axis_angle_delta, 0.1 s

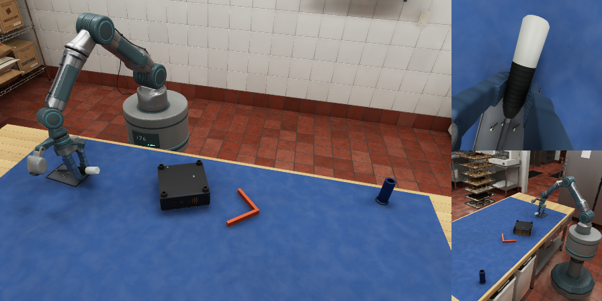R 616 -57 32, 9 28 -95, 99 -13 5, 26. Base. Camera 1429 695 884, -79 -17 -59, -23 97 3

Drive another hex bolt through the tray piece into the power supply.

position: 0.2 1.3 0.3; rotation: -0.24 0.33 0.91 0.1; gripper: 0.0
base: 0.0 0.0 0.0
